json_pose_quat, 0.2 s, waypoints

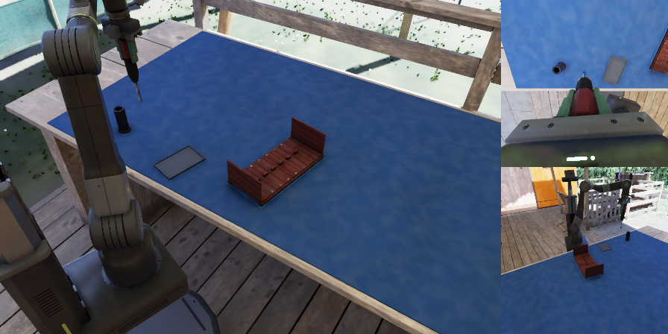R 336 410 332, 1 -2 -100, 40 -92 2, 34. Base. Camera -75 -755 958, 44 59 -68, 79 -61 -2
{"arm": {"position": [0.336, 0.410, 0.332], "rotation": [0.009, 0.979, 0.205, 0.004], "gripper": 0.034}, "base": [0.000, 0.000, 0.000]}

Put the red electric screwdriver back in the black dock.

{"arm": {"position": [0.319, 0.457, 0.337], "rotation": [0.009, 0.960, 0.281, 0.004], "gripper": 0.000}}
